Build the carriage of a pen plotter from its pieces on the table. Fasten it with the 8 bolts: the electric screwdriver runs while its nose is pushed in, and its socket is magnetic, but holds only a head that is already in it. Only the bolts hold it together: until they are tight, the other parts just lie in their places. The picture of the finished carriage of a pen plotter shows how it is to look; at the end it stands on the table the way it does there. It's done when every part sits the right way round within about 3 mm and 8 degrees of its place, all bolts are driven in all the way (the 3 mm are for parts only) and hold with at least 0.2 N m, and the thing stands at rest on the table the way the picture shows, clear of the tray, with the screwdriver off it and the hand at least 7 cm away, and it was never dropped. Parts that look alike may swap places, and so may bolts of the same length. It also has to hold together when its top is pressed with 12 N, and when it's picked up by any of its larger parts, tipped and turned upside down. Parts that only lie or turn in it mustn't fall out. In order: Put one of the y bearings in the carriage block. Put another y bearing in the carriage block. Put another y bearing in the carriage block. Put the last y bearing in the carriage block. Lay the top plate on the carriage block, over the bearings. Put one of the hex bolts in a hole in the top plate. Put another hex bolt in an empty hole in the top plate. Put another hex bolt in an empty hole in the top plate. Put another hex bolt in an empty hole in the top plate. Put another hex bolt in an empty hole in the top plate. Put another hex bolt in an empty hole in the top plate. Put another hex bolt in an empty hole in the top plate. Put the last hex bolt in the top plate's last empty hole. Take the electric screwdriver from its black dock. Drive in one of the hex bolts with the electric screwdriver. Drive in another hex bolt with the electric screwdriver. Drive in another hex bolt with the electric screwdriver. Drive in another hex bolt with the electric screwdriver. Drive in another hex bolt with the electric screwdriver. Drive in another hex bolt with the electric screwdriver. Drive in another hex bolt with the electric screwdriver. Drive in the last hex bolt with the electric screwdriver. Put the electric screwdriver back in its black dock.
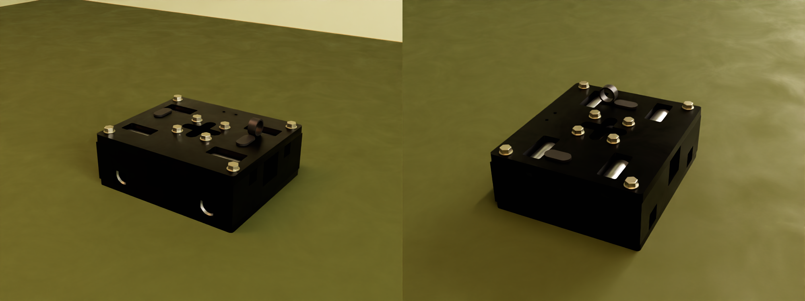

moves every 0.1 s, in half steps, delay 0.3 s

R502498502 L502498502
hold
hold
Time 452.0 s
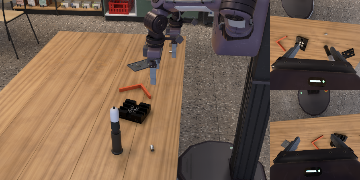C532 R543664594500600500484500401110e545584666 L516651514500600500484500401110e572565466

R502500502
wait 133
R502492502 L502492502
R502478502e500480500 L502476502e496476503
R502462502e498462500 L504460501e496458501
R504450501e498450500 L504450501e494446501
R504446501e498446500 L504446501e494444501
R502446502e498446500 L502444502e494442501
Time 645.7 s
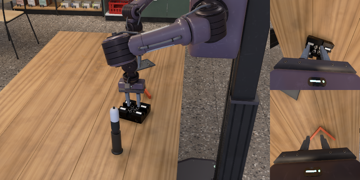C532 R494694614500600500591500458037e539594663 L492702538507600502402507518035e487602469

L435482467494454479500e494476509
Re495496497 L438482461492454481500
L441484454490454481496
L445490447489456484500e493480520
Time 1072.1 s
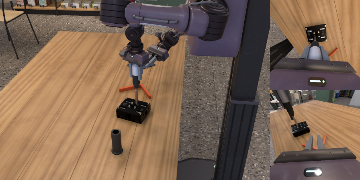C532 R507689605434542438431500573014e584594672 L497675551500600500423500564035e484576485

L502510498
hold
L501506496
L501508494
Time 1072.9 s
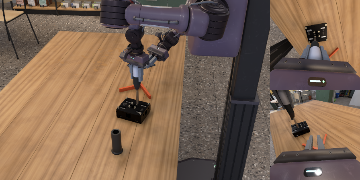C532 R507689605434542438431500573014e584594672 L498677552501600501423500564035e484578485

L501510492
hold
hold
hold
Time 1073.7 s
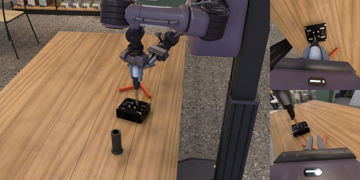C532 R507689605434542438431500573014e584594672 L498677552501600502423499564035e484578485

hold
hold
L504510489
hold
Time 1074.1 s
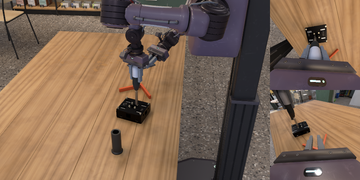C532 R507689605434542438431500573014e584594672 L497677551499600500423499564035e484578486

hold
hold
L502508498
hold
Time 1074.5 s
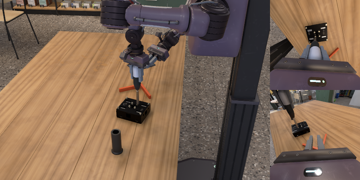C532 R508689605434542438432500573014e584594672 L498677551502600501423501564035e484578485

L498510490
L499510494
hold
hold
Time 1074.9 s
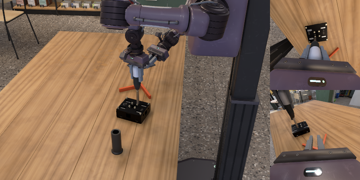C532 R508689605434542438431500573014e584594672 L498677552502600501423501564035e484578485

hold
hold
L502506498
L502508498
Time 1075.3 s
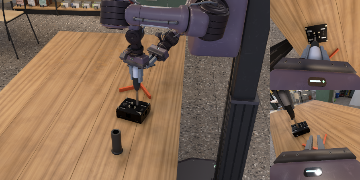C532 R507689605434542438431500573014e584594672 L497678551501600500423501564035e484578486

hold
L502508498
L502508498
L502508498
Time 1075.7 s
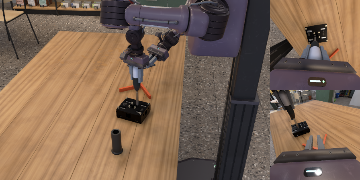C532 R508689605434542438431500573014e584594672 L497678551500600500423500564035e484578486

hold
hold
hold
hold
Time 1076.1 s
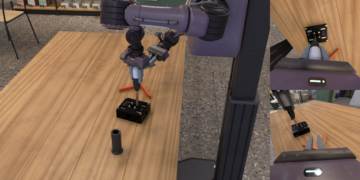C532 R507689605434542438431500573014e584594672 L497679551500600500423501564035e484579486

Le503652461
Re500500500
hold
hold
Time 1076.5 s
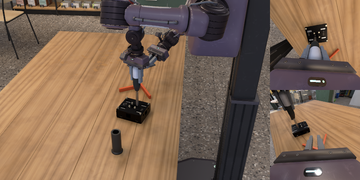C532 R507689605434542438431500573014e584594672 L497679551500600500423501564035e484579486

L502508498
L502508498
hold
hold
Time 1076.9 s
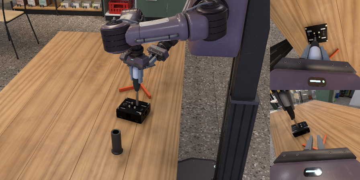C532 R507689605434542438431500573014e584594672 L497679551501600500423500564035e484596482

L501508496
L501510496
hold
hold
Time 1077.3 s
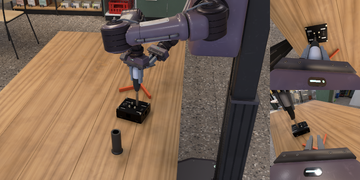C532 R508689605434542438432500573014e584594672 L497679551500600500423501564035e484596482

hold
L502510498
hold
hold
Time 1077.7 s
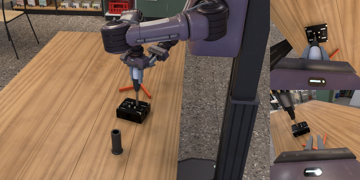C532 R508689605434542438431500573014e584594672 L497680551500600500423500564035e484596481

hold
hold
hold
Le502518498
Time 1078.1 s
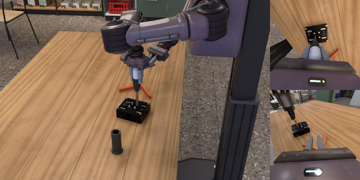C532 R508689605434542438431500573014e584594672 L498680551500600500423500564035e484597482

hold
hold
hold
hold
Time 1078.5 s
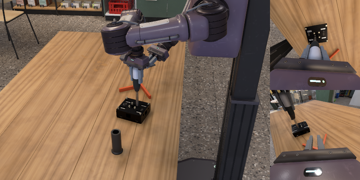C532 R508689605434542438431500573014e585594672 L497680551500600500423501564035e484598482

hold
hold
hold
hold
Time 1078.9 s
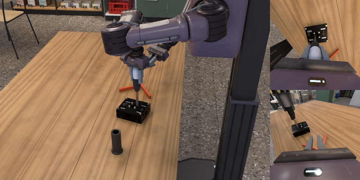C532 R507689605434542438431500573014e585594672 L498680551500600500423500564035e484598481

hold
hold
hold
hold
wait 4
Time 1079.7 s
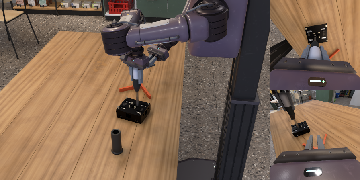C532 R508689605434542438431500573014e585594672 L498680551500600500423500564035e484598481

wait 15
L502508498
L499494496e498484500
L499480496e496464501
L500478498e496464503
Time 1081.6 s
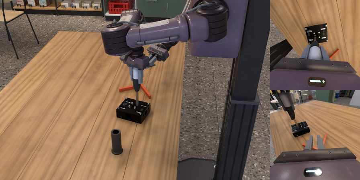C532 R508689605434542438431500573014e585594672 L498680551500600500423500564035e484598481

Re494498501 L498480498e499468506
L489484506e498466511
L476488513e499462516
L476492511e499470514
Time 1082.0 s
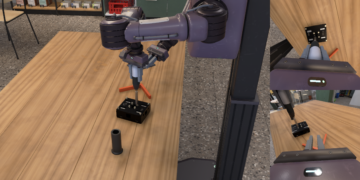C532 R507690605434542438431500573014e586595672 L497677551500600500423500564035e484593481

Re494498501 L479494508
L491500504e499490508
hold
hold
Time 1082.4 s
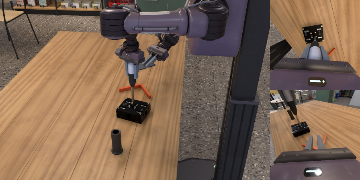C532 R507689605434542438431500573014e584594672 L492674554500600500423500564035e484585484

hold
hold
hold
hold
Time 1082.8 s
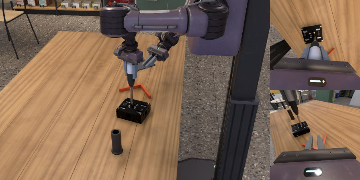C532 R507689605434542438431500573014e584594672 L491675554500600500423500564035e484584485

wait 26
L502500498
L502508498
L504512497
L504514497
L501516496
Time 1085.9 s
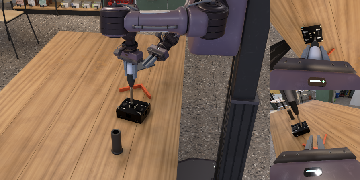C532 R507689605434542438431500573014e584594672 L491675554500600500423500564035e484584485

L501512496
hold
hold
hold
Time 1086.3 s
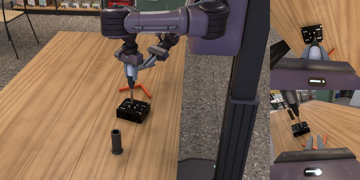C532 R508689605434542438431500573014e584594672 L491677554500600500423500564035e483586485

hold
hold
hold
L502506498
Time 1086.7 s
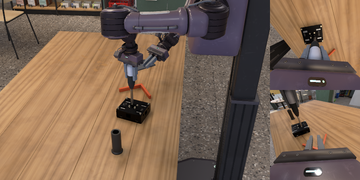C532 R507689605434542438431500573014e583594672 L491678554500600500423500564035e483586485

L502508498
L501508496
L501508496
hold
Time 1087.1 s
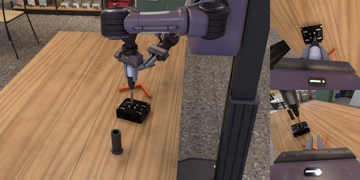C532 R507689605434542438431500573014e584594672 L491678554500600500423500564035e483586485

hold
hold
L502508498
hold
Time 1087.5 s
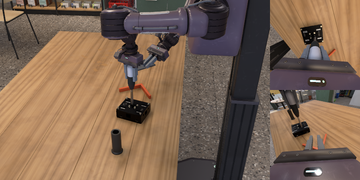C532 R507689605434542438431500573014e584594672 L491679554500600500423500564035e483586485

L501508496
L501510496
hold
hold
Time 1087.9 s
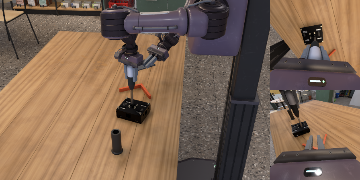C532 R507689605434542438431500573014e584594672 L491679554500600500423500564035e483587486

hold
L502510498
hold
hold
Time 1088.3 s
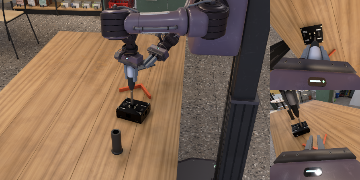C532 R508689605434542438431500573014e584594672 L491679554500600500423500564035e483587485

hold
hold
L501510496
hold
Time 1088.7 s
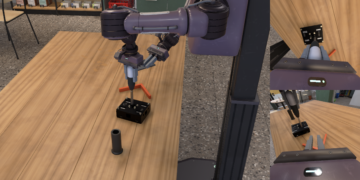C532 R507689605434542438431500573014e584594672 L491679554500600500423500564035e483587486

hold
hold
hold
hold
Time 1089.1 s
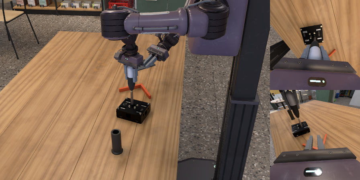C532 R508689605434542438431500573014e584594672 L491680554500600500423500564035e483587485

hold
L502510498
hold
hold
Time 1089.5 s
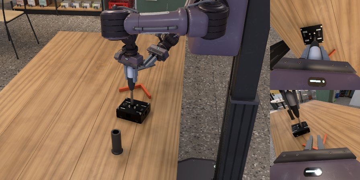C532 R507689605434542438431500573014e584594672 L491680554500600500423500563035e483587485

hold
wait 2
Le509592482
hold
hold
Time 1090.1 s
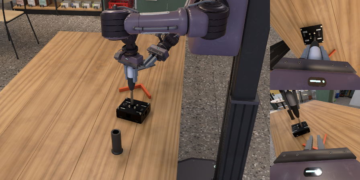C532 R508689605434542438431500573014e584594672 L491680554500600500423500564035e483587486

hold
L502504498
L500490498e498480498
L500478498e496464501
